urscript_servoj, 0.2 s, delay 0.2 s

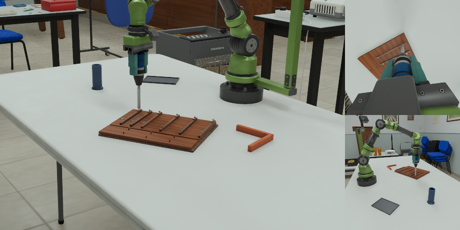R joints 3 26 -1 87 -22 78 48, 456 -30 165, 0 1 -100, -97 -26 0, 38. Camera 1341 1396 598, -55 -76 -33, -81 58 2
servoj([0.0570, 0.4576, -0.0167, 1.5259, -0.3764, 1.3701, 0.8404])
rq_move(153)

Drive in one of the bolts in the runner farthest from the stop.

servoj([0.0573, 0.4585, -0.0167, 1.5280, -0.3742, 1.3659, 0.8417])
rq_move(255)
